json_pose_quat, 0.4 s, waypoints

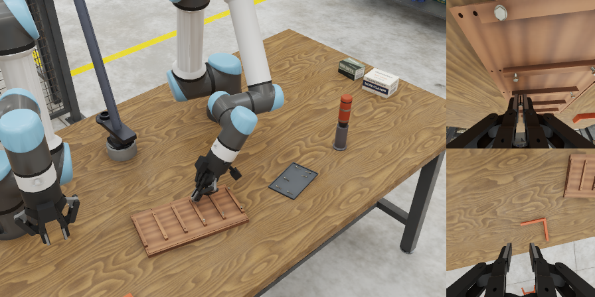R 481 -421 301, 1 0 -100, 27 96 0, 30. L 378 36 50, -18 -51 -84, 93 -37 2, 6. Camera 1312 -627 1140, -60 49 -63, 65 76 -2
{"right": {"position": [0.481, -0.421, 0.301], "rotation": [0.005, 0.137, 0.991, -0.002], "gripper": 0.030}, "left": {"position": [0.378, 0.036, 0.050], "rotation": [0.168, 0.794, 0.538, -0.227], "gripper": 0.006}}

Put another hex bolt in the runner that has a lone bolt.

{"left": {"position": [0.377, 0.037, 0.048], "gripper": 0.000}}
